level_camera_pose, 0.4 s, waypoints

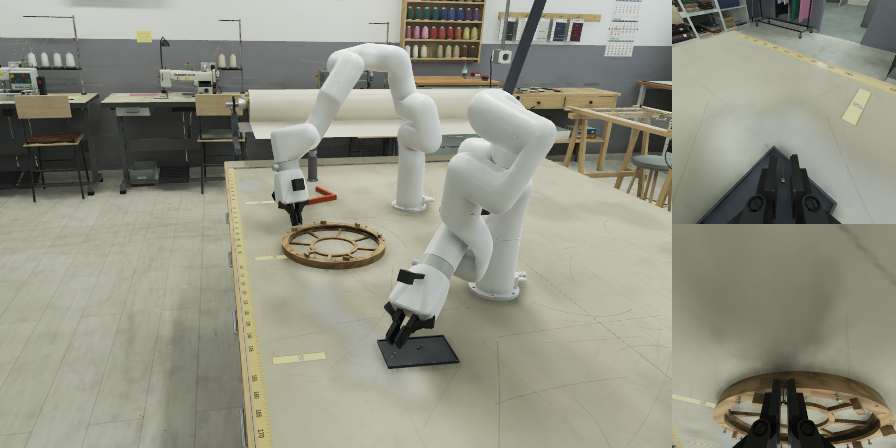R -114 595 1620, 18 93 -32, 79 6 61, 6. L 139 595 951, -51 58 -64, -78 0 63, 12. Camera 645, 1 35 93, 100 -2 0
R471649655518593468579506561006 L535649488449558436422500563012

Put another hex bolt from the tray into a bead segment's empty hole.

R471650655518593468579506561000
